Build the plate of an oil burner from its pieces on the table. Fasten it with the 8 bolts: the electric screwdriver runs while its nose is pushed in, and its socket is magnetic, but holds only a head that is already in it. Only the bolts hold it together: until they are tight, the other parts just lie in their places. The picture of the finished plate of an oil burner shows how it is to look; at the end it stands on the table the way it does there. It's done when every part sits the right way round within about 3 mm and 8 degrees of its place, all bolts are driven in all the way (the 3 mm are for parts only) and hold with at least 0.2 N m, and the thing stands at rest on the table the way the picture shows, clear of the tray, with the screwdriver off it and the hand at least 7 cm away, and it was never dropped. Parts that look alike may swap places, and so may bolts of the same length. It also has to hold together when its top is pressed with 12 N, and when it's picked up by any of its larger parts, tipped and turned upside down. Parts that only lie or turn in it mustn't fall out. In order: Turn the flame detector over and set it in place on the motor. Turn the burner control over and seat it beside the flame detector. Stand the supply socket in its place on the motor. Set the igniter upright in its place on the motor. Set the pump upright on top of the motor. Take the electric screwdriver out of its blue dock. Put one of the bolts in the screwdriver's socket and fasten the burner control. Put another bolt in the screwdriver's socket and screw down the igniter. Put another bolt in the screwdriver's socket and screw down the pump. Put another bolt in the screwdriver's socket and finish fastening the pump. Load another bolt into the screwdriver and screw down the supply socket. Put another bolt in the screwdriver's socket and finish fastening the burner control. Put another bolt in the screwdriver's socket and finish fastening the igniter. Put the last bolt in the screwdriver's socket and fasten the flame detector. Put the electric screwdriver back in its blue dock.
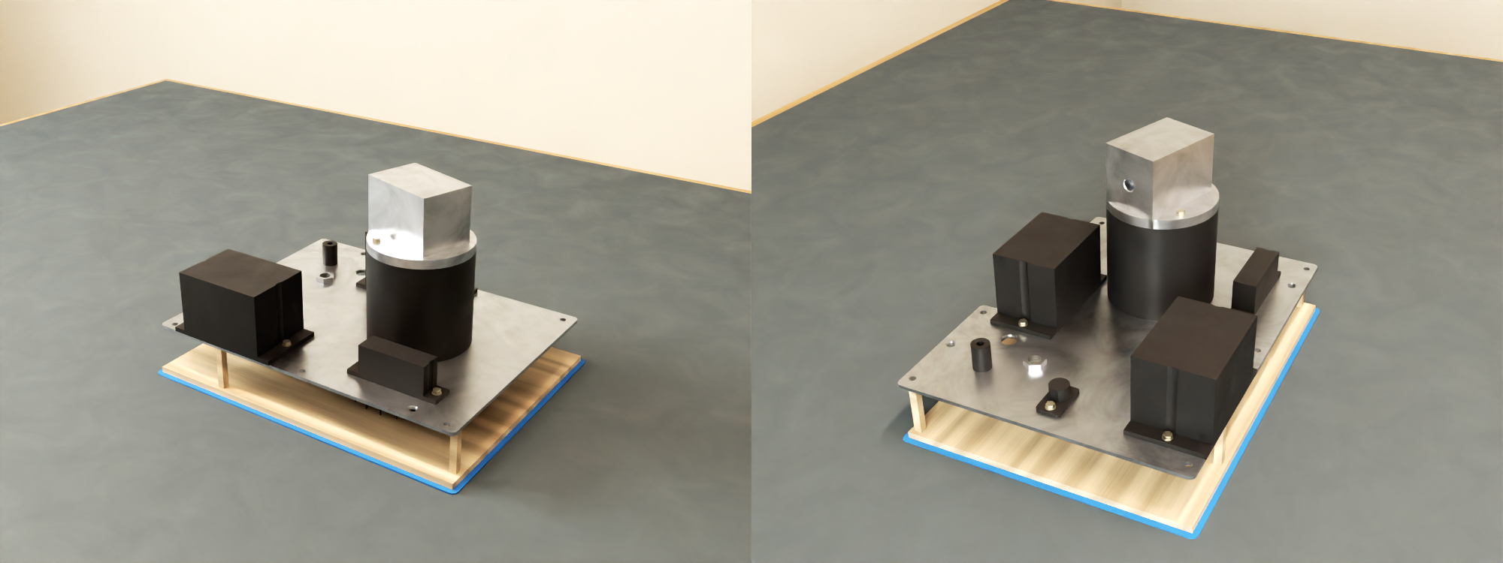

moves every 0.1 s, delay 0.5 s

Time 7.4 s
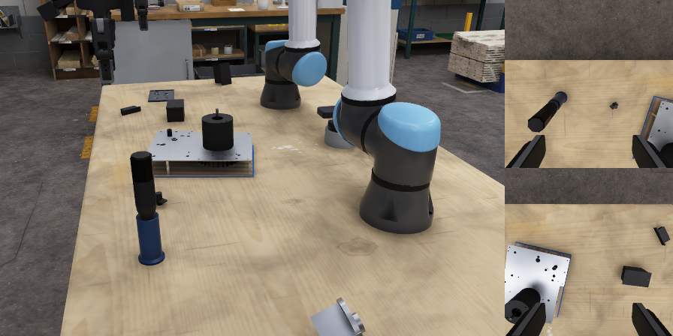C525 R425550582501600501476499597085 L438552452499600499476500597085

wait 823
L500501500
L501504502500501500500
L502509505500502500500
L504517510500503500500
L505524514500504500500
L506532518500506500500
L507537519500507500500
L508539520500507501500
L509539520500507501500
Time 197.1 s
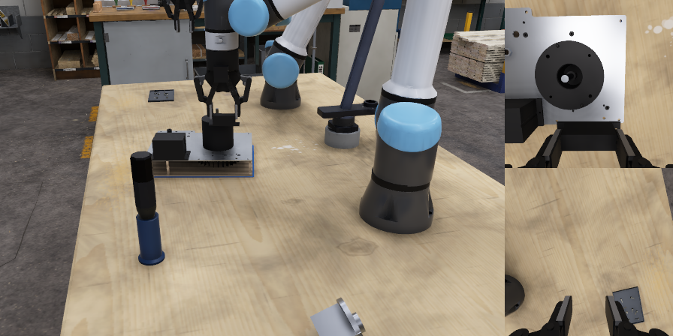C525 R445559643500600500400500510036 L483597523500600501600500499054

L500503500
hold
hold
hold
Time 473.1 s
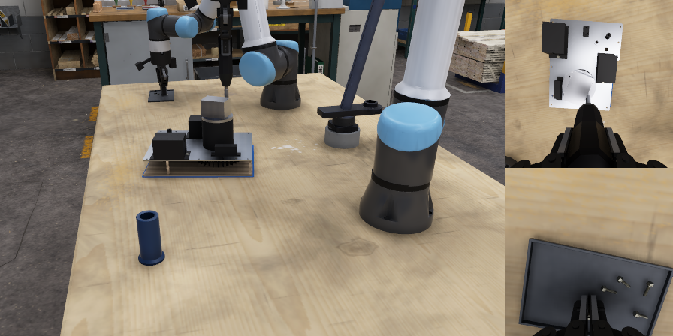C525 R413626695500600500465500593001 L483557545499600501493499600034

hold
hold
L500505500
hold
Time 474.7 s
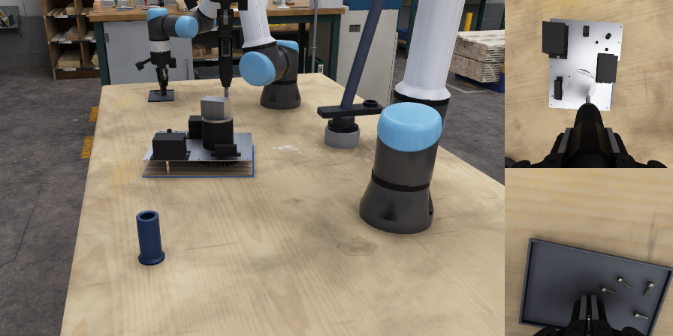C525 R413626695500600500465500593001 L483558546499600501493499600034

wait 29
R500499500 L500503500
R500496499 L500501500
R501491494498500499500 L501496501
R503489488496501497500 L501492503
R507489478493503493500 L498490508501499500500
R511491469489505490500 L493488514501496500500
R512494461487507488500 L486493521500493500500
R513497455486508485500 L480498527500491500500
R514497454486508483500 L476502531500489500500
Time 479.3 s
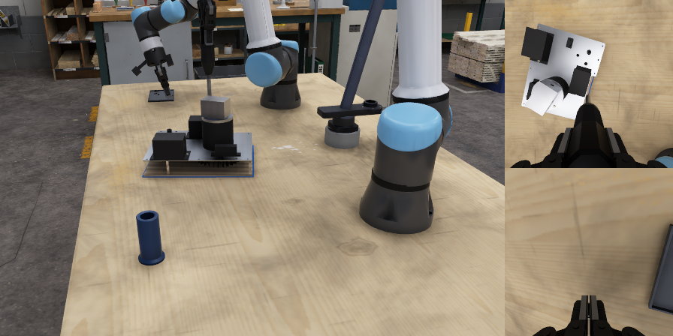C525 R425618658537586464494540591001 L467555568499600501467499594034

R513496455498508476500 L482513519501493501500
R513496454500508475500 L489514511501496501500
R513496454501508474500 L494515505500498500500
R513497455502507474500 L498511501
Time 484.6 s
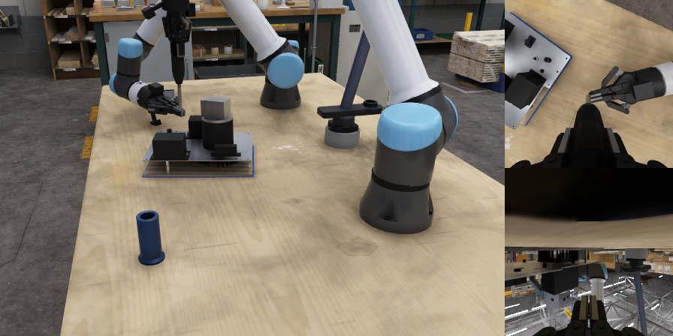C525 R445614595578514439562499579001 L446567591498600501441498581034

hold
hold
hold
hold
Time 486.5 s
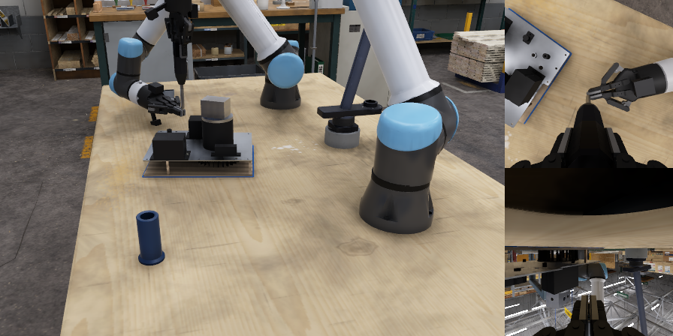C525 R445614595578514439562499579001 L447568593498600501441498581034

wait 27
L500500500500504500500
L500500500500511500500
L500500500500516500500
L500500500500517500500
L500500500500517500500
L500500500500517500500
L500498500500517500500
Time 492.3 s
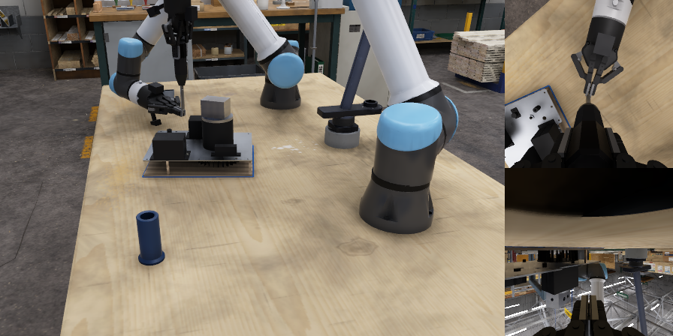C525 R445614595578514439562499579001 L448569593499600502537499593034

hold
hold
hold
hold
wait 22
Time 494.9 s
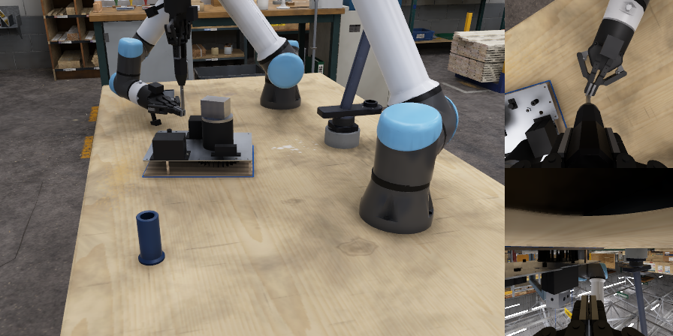C525 R445614595578514439562499579001 L448569593499600502528499596034

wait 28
R500500500500500500514
R500500500500500500503
hold
L500499500
hold
hold
R499500500 L500498500
R496500503 L500494499
R493499507501500500500 L500489499
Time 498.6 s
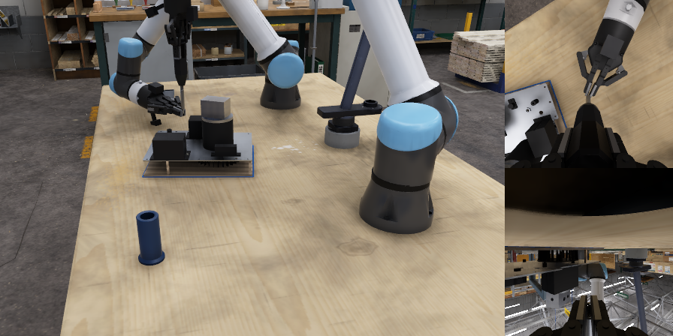C525 R445614595578514439562499579008 L448569593499600502528499596034

R489499515505501499500 L500481498
R487499524510501498500 L502473495
R485499533516502498500 L503466491
R484499540522503497500 L503461487
R485498545526505497500 L504459483
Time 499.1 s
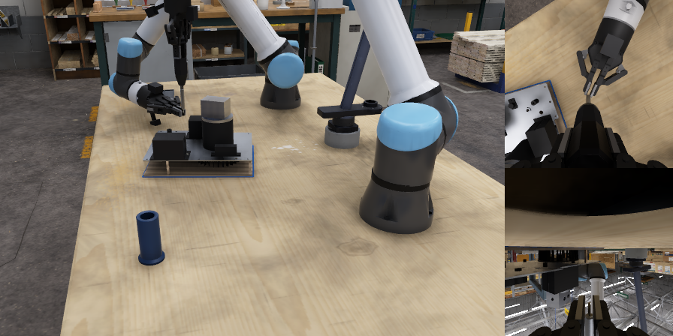C525 R444614595578514439562499579008 L448568593499600502528499596034

R486498549528506497500 L505457478
R487499549528508497500 L507459473
R486501549529510497500 L508464468
R485501546529511498500 L510469466
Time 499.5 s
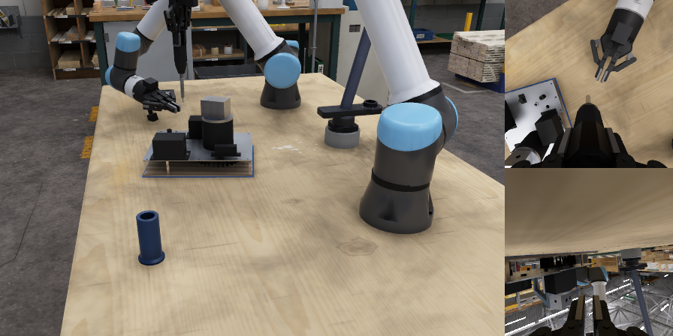C525 R437613607577524440564483575008 L449556590499600502528499596034

R484501544529513498500 L510473464
R484501545530515498500 L511477463
R484501545529516499500 L513482464
R483500547529519500500 L515488463
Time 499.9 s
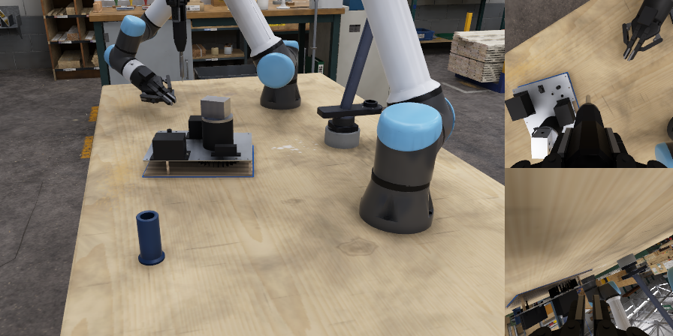C525 R431613629572543446569452554008 L451538579499600502528499596034

R483500548529521500500 L516493462
R484499548529522500500 L517501462499500499500
R484499548529524501500 L518507463
R485500547528525503500 L517516468
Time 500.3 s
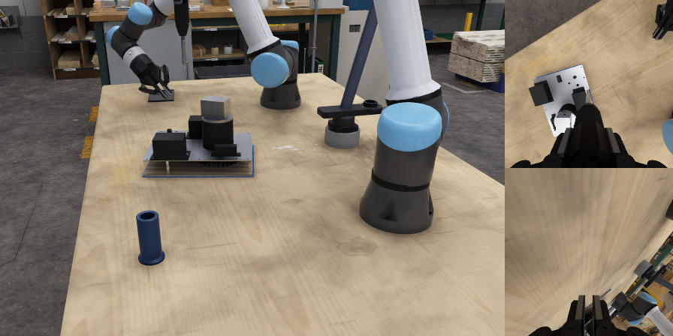C525 R425613646565560453574435519008 L455528565499600502528498596034

R485500548528526503500 L516524472
R484500549527528504500 L514529477
R484500547526529505500 L510530483
R485501545525529505500 L506529489
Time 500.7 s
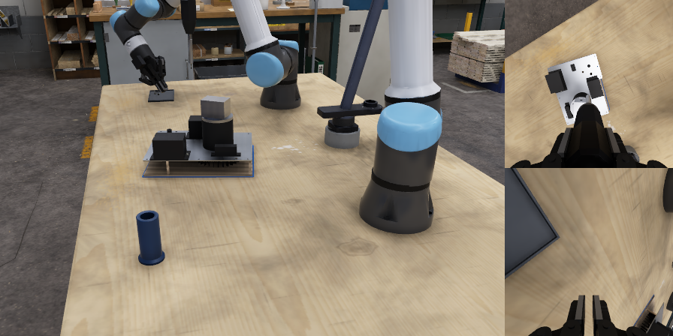C525 R417613670551580467569440461008 L463526546499600502528499596034

R486504540522526505500 L504523495
R489508531517520505500 L503515498500500500500
R494513519511513504500 L501508499
R497513509506507503500 L500504500
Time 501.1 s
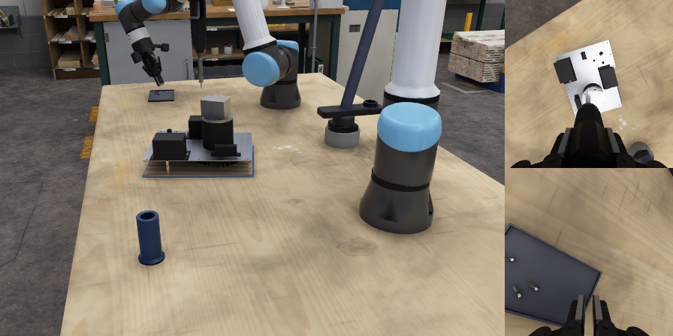C525 R411613688538590482550463422008 L469536536500600502528499596034

R499511502503502501500
R499507500
hold
hold
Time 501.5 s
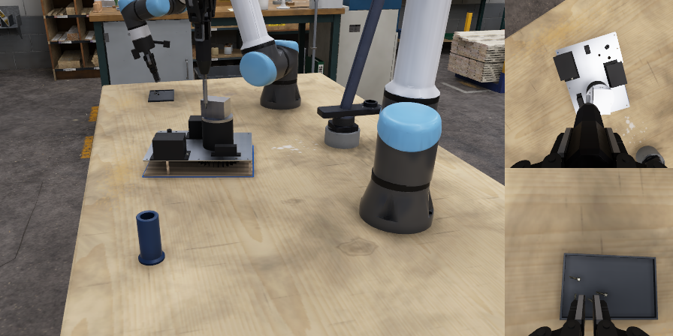C525 R405616706527596500514496401008 L471547532500600501528499596034

hold
hold
hold
hold
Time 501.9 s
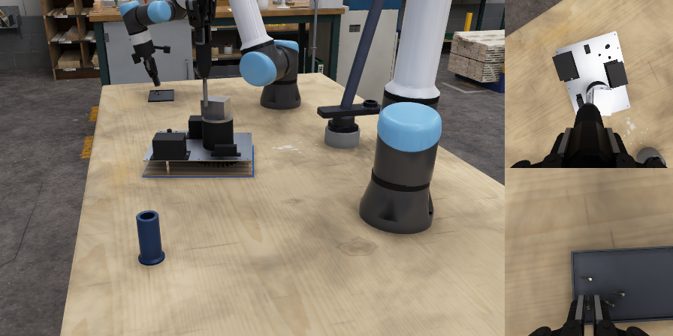C525 R405620708526596502510500400008 L471548532499600501528499596034

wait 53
R500503500 L500501501
R501507500 L501504501
R501511500 L501507501
R500512500500500501500 L501508502
R501510500 L501507503
R500506500 L501504502
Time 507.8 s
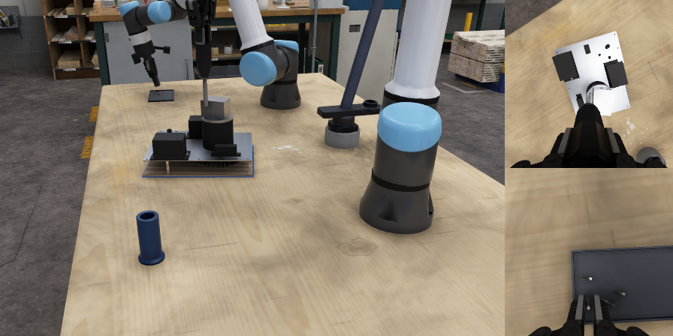C525 R404620708526597502510500401008 L471548533499600501528499596034

R500503500
hold
L500499500
hold
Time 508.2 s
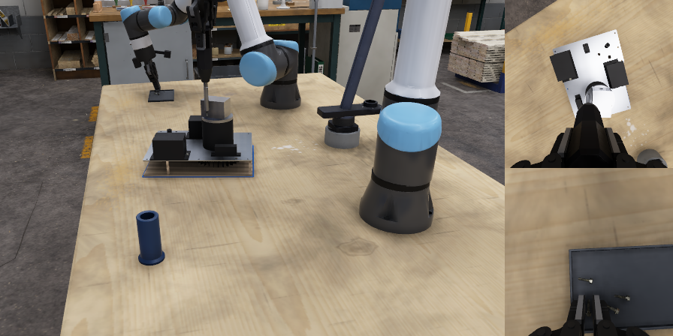C525 R405625708526597502510500401008 L472552533500600501528499596034

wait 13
R500501500500500500495
L500500500
R500501500500500500494 L500501500
L500501500
L500501500
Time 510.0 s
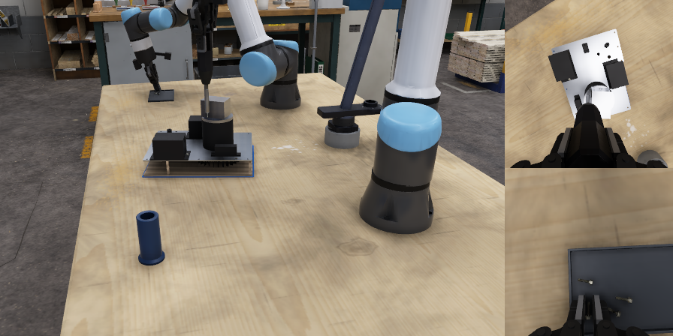C525 R405626708525597502510500401008 L472553534500600501528499596034

hold
hold
hold
hold
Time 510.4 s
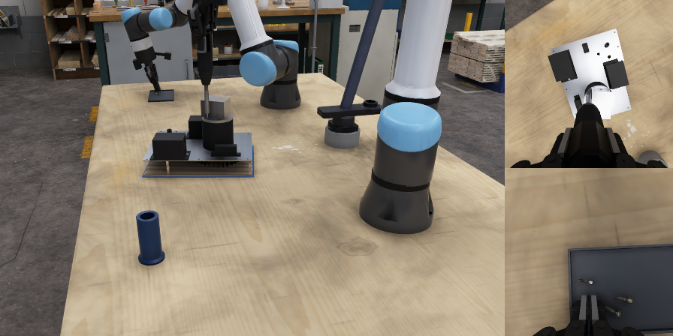C525 R405626708525597502510500401001 L472553534499600501528499596034

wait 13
L500501500
L500504500
L500505500
L500505500
L500505500
hold
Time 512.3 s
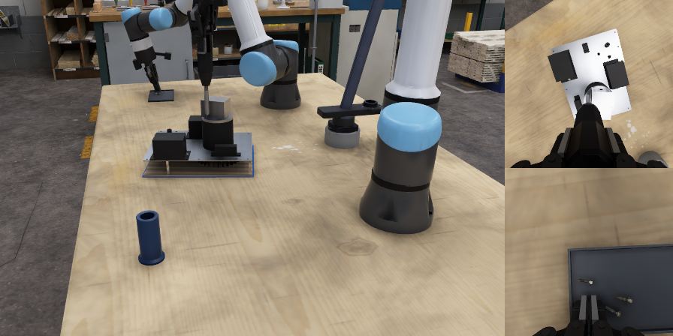C525 R405626708525597502510500401001 L472554534499600501528499596034

hold
hold
L500504500
hold
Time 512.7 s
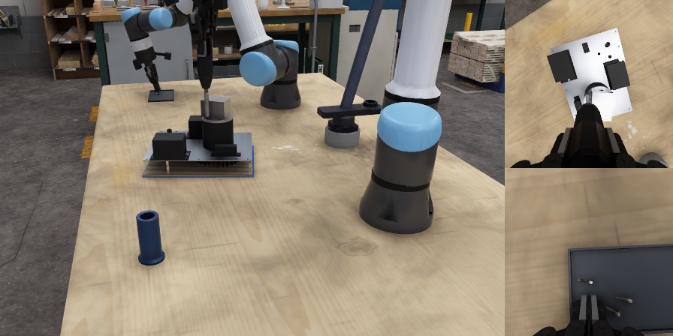C525 R405626708525597502510500401001 L472556534499600501528499596034

L500504500
L501504500
hold
L500504500
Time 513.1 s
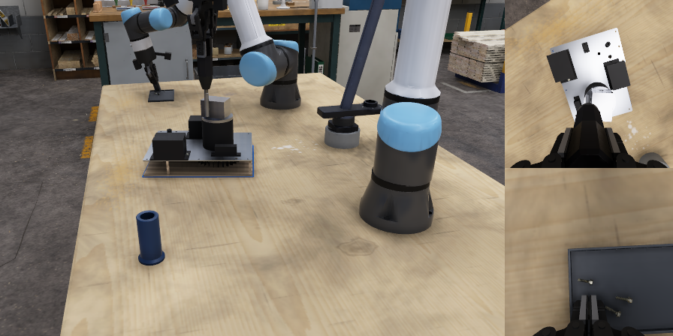C525 R405626708525597502510500401001 L472556534499600501528499596034

hold
L500504500
hold
L501505500
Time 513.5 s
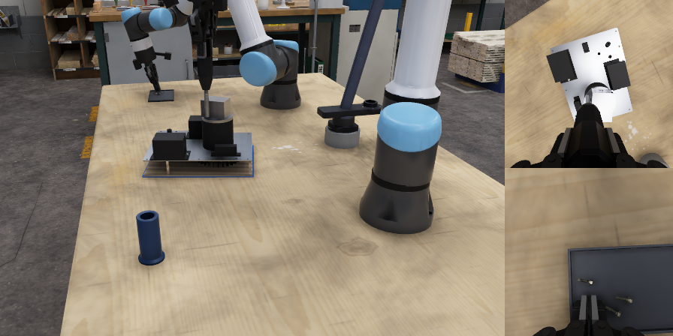C525 R405626708525597502510500401001 L472556534499600501528499596034

hold
hold
L500504500
hold
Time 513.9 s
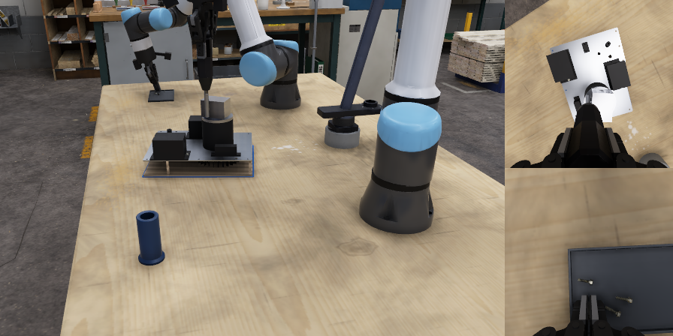C525 R405626708525597502510500401001 L472556534500600501528499596034

L500505500
hold
hold
hold
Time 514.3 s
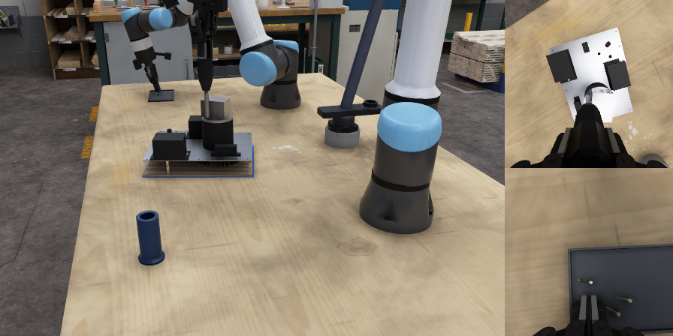C525 R405626708525597502510500401001 L472557534499600501528499596034

hold
hold
L500505500
hold
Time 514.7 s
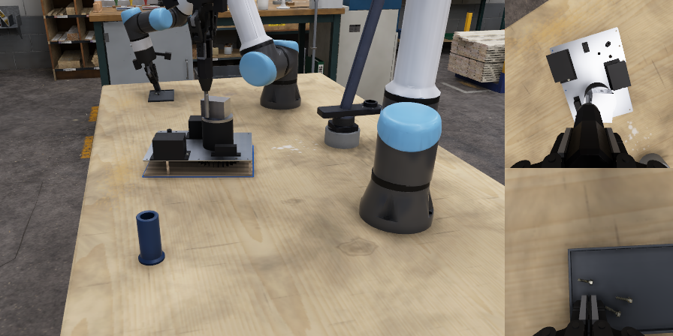C525 R405626708525597502510500401001 L472557534499600501528499596034

hold
hold
hold
hold
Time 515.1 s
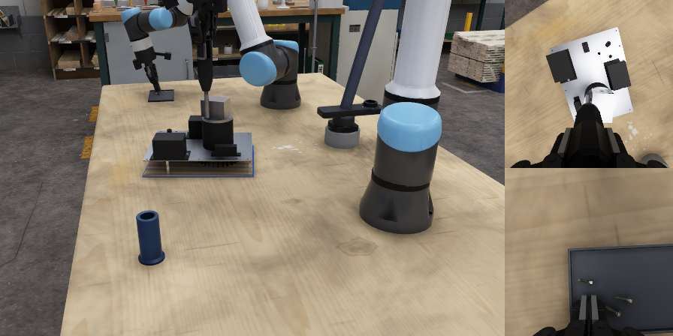C525 R405626708525597502510500401001 L472557534500600501528499596034

hold
hold
hold
L501504500
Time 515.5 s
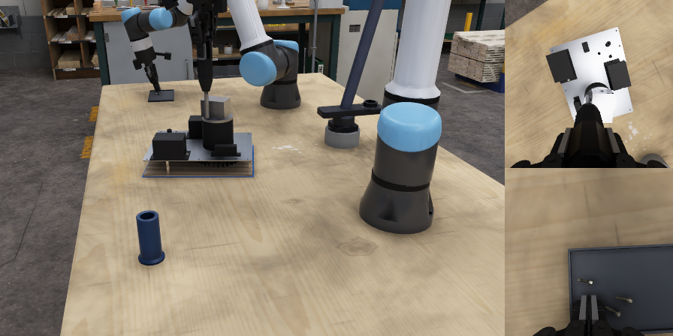C525 R405626708525597502510500401001 L472557534500600501528499596034

hold
L500504500
L500505500
hold
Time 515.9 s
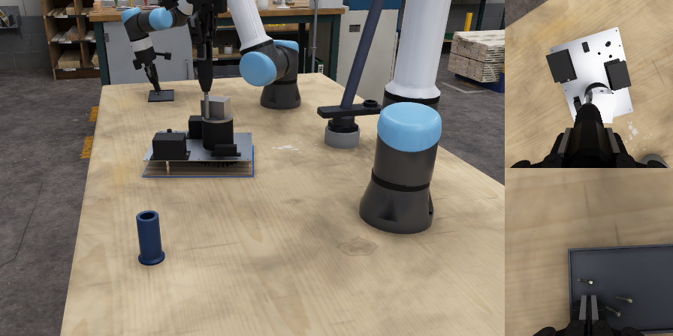C525 R405626708525597502510500401001 L472557534500600501528499596034

hold
hold
L500504500
hold
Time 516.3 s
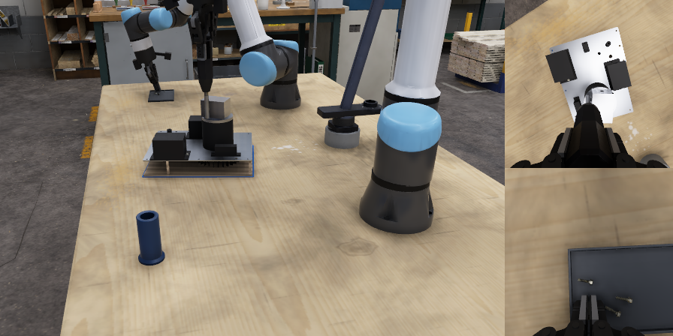C525 R405626708525597502510500401001 L472558534500600501528499596034

hold
hold
hold
hold
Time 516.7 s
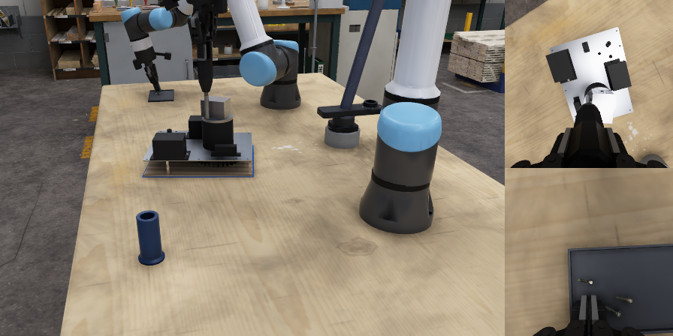C525 R405626708525597502510500401001 L472558534499600501527499596034

hold
hold
hold
hold
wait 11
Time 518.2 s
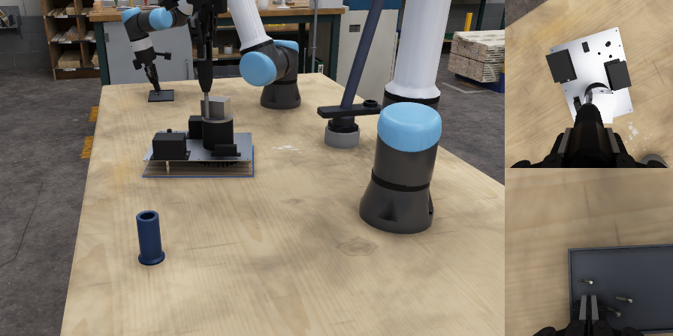C525 R405626708525597502510500401001 L472558534500600501528499596034

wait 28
R500499500 L501503500
R500496500 L501502500
R501492497499498499500 L501498499
R504489491496494499500 L500493498
R507489482492487498500 L499485497
R510490470488480496500 L498473495
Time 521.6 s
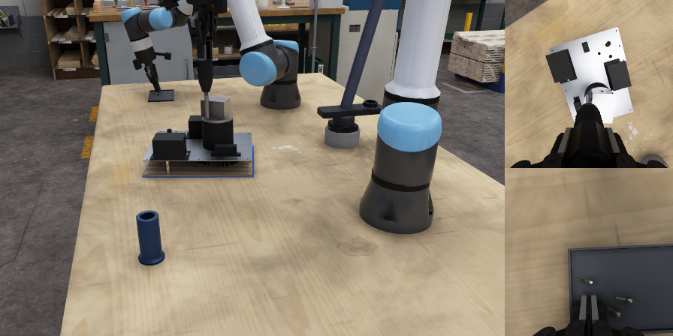C525 R405626708525597502510500401001 L472558534500600501528499596034

R512493461485475495500 L497466497
R515496456482471495500 L496464502500502499500
R517498454480470496500 L494469511500506499500
R517498453480471496500 L490478522500510500500
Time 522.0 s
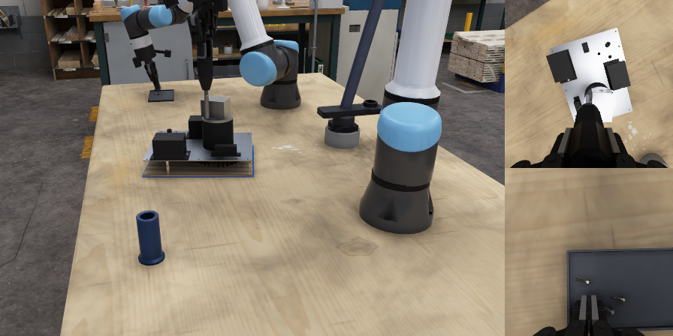C525 R406622705526597500517496402001 L472555533500600502528498596034

R516497453479471496500 L488487533500513500500
R515496454478472496500 L487494541501516500500
R516497453478473497500 L486497546501519500500
R517499454478474497500 L484499547501519501500
